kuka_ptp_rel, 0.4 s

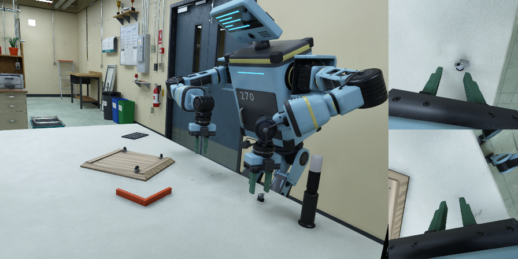R joints 96 15 -96 102 -107 84 -161, 397 -5 76, -1 0 -100, -94 34 1, 26. L joints 108 67 -116 111 77 -64 -57, 412 367 48, -1 0 -100, -97 25 1, 44. Torso joints 445. Base. Camera 1091 976 419, -54 -82 -20, -84 54 6

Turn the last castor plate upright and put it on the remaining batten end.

R: PTP_REL {A1 -0.04, A2 -0.03, A3 -0.02, A4 -0.05, A5 -0.01, A6 -0.01, A7 -0.01}
L: PTP_REL {A1 -0.03, A2 1.84, A3 -0.55, A4 1.53, A5 -0.87, A6 0.41, A7 -6.71}
